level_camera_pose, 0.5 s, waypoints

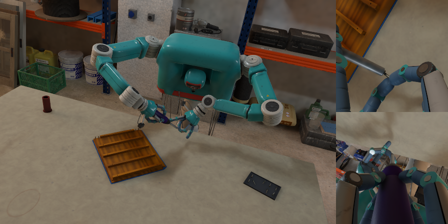R 49 727 1106, 66 65 37, -40 -11 91, 29, tips 0 -21 123, 21 0 123, 0 22 122, -21 0 122. L 150 830 1161, -64 76 -13, -21 0 98, 0, tips 0 5 110, 85 0 118, 0 -6 111, -76 0 122. Base. Camera 915, 6 53 85, 99 -12 0
R512682526566565537460489591029t500500500i500500500m500500500r500500500 L538707540436576487479500598000t500500500i500500500m500500500r500500500 B500500500

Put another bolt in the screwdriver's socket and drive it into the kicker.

R512682527566566537460489591014t501525485i465494475m504472483r530493481 L538707540436575487480500598000t500496497m500506496
